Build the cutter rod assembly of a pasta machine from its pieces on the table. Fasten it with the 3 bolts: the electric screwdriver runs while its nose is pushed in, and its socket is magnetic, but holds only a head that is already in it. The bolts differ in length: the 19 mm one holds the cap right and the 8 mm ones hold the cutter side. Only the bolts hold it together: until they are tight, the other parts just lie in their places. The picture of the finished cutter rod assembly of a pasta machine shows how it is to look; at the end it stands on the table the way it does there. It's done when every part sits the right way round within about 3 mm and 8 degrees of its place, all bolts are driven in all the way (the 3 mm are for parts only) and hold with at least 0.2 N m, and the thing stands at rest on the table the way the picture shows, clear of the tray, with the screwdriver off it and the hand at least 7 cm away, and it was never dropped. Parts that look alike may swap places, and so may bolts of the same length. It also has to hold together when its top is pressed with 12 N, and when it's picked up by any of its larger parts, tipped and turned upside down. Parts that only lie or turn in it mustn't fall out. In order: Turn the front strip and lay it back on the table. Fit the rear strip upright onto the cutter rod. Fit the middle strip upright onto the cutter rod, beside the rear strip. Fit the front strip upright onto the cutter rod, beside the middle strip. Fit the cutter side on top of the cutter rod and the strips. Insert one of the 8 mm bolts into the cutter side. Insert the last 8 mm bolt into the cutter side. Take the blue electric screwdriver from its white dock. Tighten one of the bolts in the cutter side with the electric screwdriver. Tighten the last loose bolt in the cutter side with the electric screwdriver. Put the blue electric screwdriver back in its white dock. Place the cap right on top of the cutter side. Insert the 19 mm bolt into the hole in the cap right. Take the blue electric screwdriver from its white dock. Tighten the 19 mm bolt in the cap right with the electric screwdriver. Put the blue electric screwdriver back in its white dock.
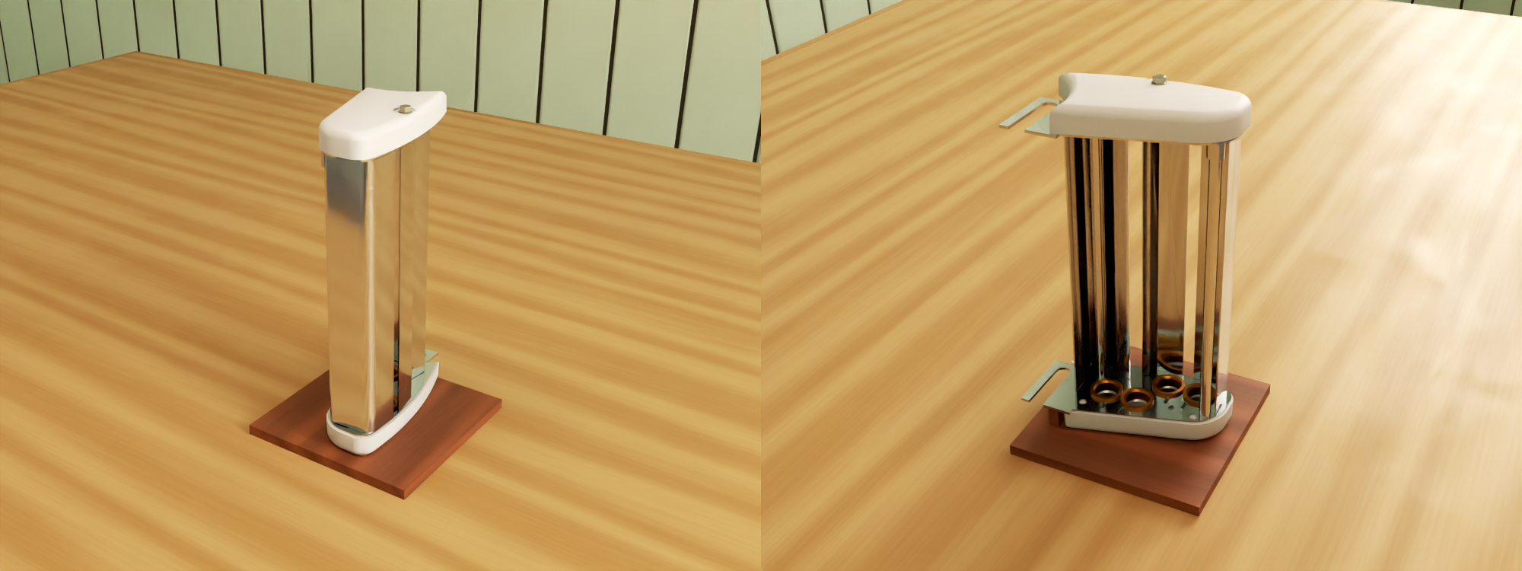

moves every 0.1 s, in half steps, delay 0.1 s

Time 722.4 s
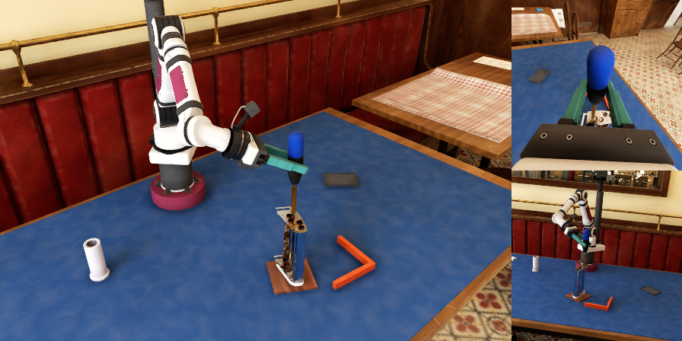C532 R527627460587545522525499403035

R501504502
hold
hold
hold
hold
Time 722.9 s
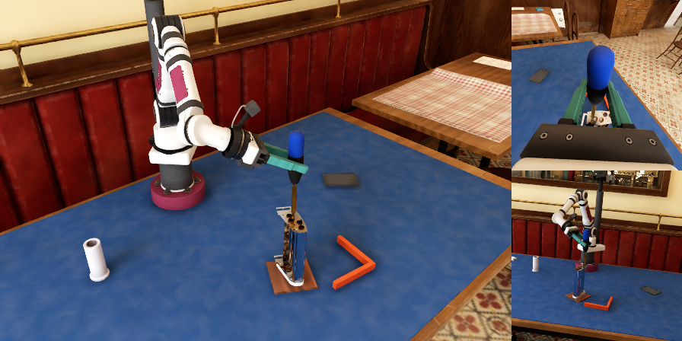C532 R527627460586545522525499403035

hold
hold
hold
R498506501
R498508501
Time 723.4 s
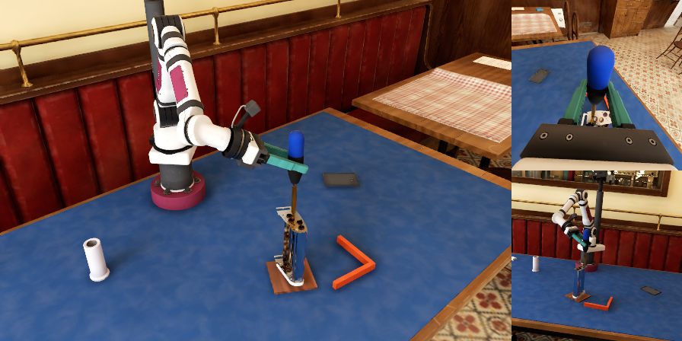C532 R527627460586545522525499403035

hold
R501508502
hold
R501508502
hold
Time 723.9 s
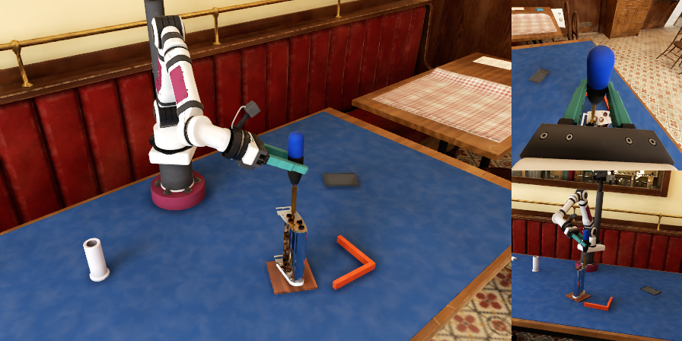C532 R527627460586545522525499403035

hold
hold
hold
hold
hold
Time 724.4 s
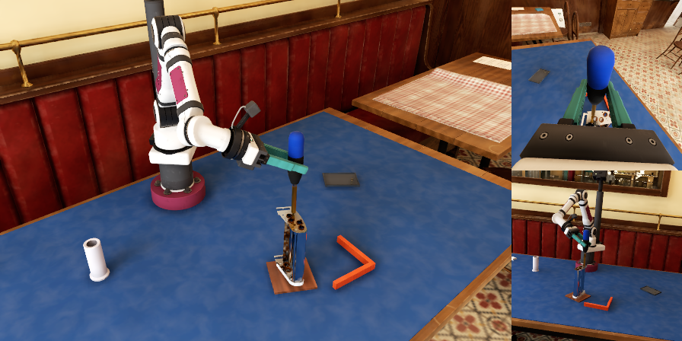C532 R527627460587545521524499403035

R499506503
R499504503
hold
R500504500
R500504500
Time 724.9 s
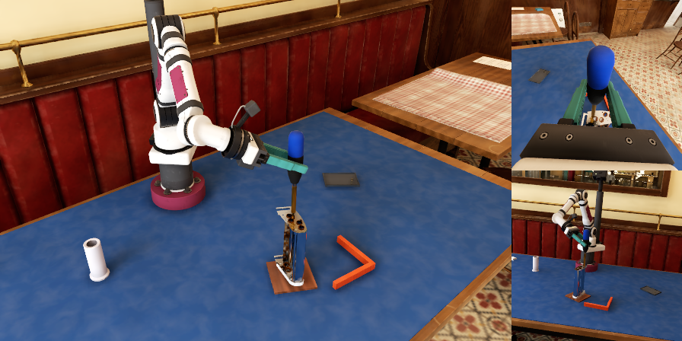C532 R527627460587545521524499403035

hold
hold
hold
hold
hold
